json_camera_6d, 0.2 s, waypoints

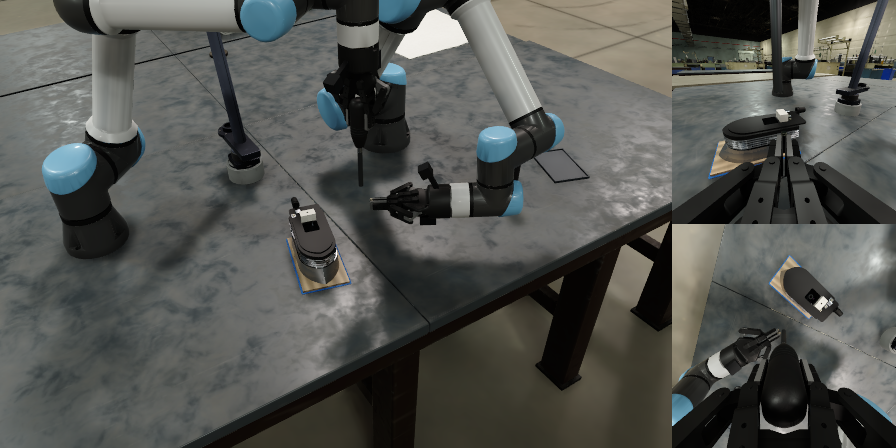R 46 -214 1122, 4 78 62, -81 -33 47, 35. L 101 -45 1260, -99 3 15, 10 -63 77, 2. Camera 865, -5 -78 -62
{"right": {"position": [0.046, -0.214, 1.122], "rotation": [-0.579, 0.522, -0.626, -0.814, -0.334, 0.475], "gripper": 0.035}, "left": {"position": [0.101, -0.045, 1.260], "rotation": [-0.120, -0.778, -0.617, 0.096, -0.627, 0.773], "gripper": 0.002}}

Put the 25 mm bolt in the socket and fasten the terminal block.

{"right": {"position": [0.047, -0.200, 1.132], "rotation": [-0.579, 0.522, -0.626, -0.814, -0.333, 0.475], "gripper": 0.000}, "left": {"position": [0.084, -0.045, 1.259], "rotation": [-0.119, -0.780, -0.614, 0.090, -0.624, 0.776], "gripper": 0.000}}
